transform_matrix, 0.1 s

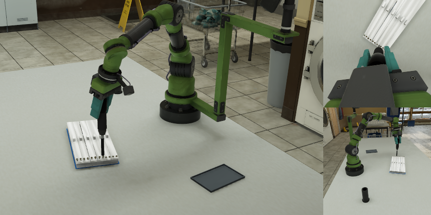R 445 219 953, 14 -26 -96, -86 -50 1, 36. Camera 950 1445 1538, -47 -79 -40, -87 50 3
matrix: 0.483 -0.864 0.142 0.445 -0.825 -0.504 -0.255 0.219 0.292 0.007 -0.956 0.953; gripper: 0.036

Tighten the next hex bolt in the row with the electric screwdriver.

matrix: 0.483 -0.864 0.142 0.444 -0.825 -0.504 -0.255 0.220 0.292 0.006 -0.957 0.951; gripper: 0.000
